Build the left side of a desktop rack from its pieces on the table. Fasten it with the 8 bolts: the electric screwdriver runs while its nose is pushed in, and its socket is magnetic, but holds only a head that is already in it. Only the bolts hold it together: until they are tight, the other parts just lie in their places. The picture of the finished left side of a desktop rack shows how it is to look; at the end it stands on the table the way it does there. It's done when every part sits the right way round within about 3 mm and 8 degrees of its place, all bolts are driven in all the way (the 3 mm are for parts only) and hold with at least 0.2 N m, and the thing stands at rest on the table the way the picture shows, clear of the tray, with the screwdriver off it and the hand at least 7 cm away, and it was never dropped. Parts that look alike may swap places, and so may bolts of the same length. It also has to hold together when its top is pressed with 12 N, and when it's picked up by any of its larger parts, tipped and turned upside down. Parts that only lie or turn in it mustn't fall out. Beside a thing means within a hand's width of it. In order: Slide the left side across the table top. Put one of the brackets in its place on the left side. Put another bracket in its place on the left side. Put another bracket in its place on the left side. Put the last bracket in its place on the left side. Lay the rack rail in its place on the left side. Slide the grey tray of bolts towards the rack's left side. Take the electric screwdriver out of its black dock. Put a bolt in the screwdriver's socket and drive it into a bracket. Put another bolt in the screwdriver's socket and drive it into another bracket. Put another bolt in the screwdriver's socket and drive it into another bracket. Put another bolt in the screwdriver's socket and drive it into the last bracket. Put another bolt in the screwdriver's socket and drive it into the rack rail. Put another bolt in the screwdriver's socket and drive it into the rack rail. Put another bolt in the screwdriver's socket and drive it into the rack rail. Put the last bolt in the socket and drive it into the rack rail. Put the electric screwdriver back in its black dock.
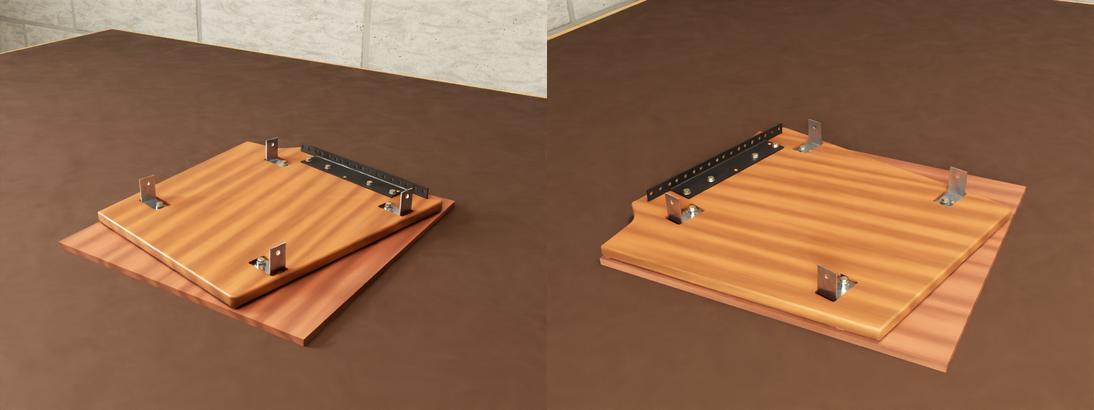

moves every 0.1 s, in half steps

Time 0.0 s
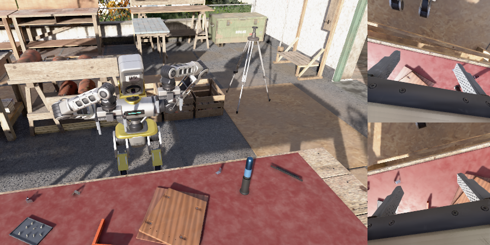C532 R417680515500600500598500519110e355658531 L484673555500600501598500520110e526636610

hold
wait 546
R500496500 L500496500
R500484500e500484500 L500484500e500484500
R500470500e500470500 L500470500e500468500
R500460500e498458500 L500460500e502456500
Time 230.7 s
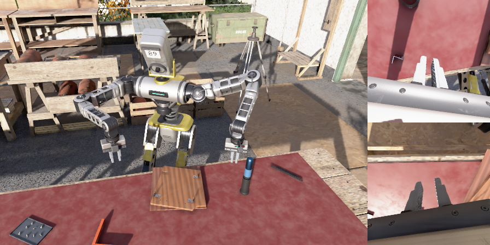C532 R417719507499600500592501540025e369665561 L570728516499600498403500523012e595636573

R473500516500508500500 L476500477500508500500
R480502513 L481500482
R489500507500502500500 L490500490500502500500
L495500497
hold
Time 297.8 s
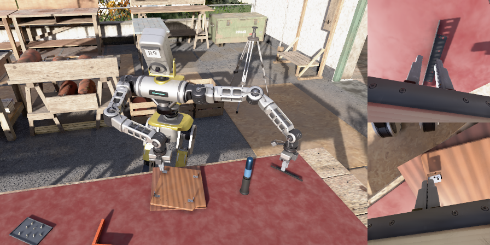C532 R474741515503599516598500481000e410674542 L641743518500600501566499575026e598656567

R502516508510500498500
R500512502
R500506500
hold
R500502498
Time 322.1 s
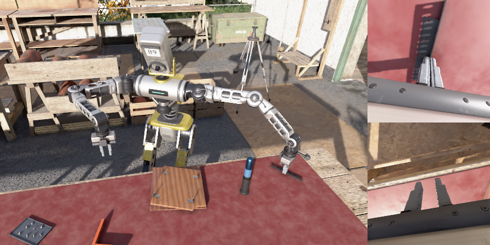C532 R401719520500600500598500521026e356658576 L643750518500600500433500425000e597658560

R484500502 L500494500
R494500501 L500484500
L498466500
L498450500
L489442498
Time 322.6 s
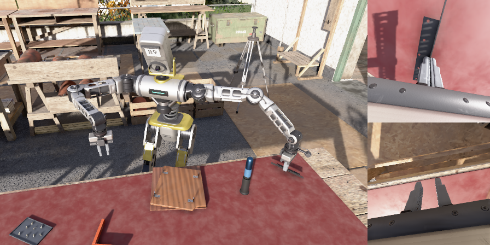C532 R399719520500600500597500522026e356658577 L642744518500600500433500425000e598654563

L479442497
L458450495500496502500
L437460492500494502500
L420468489500492500500
L411474487500492500500e496466528
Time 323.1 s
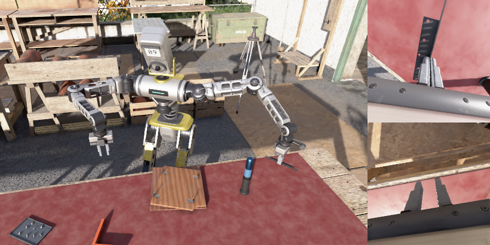C532 R399719520500600501597500522026e356658577 L629731517500600501436501423000e597642571

L407480488500492502500
L405484489500492502500
L405484489500492500500
L403482487500492500500
L403482489500490502500
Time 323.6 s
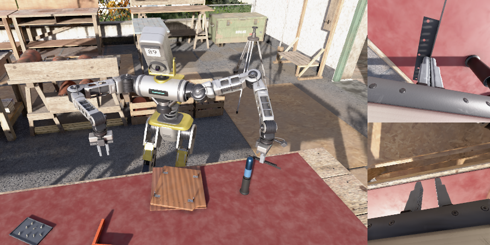C532 R399719520500600501597500522026e356658577 L603726513501600501442501418000e596635575

L401482490500490502500e498494498
L401482490500492502500
L403480489500492502500
L405480489500492500500
L405482487500492500500
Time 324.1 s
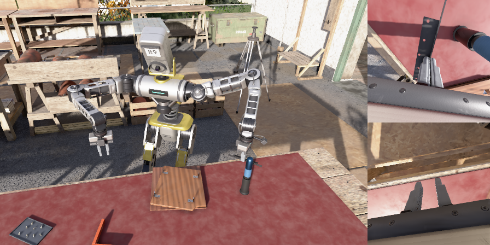C532 R399719520500600501597500522026e356658577 L577721510501600501449501414000e595635572

L404484485500490502500
L406484484500490502500
L409488480500492500500
L412494473500492500500
L415506460500490502500
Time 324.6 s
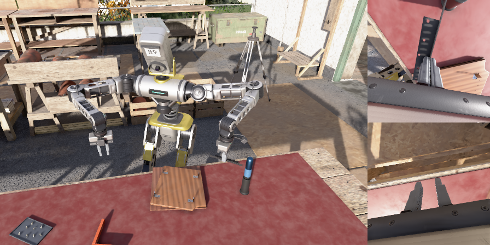C532 R399719520500600500597500522026e356658577 L552717505501600501456501410000e596649559

L419514449500490502500
L420518444500490500500e450638413
Re500492500 L420518444500492500500
L421516442500492500500e426582425
L423520442500492500500
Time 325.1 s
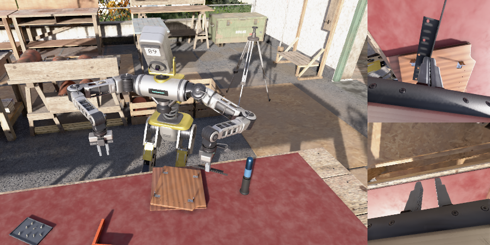C532 R399718520500600500597500522026e356657577 L532721491501600501463501407000e582680537

L421524442500492500500e424540435
L423518440498492500500
L423518442498490500500
L423520442498490500500
L423522442498492500500
